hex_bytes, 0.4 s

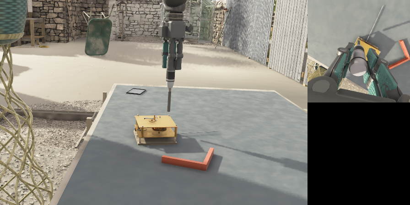R 71 174 1188, 1 100 1, 37 0 -93, 30. Camera 428, 1 26 97, 100 -5 0

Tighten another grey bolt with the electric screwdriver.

7779A6739800800800E9B
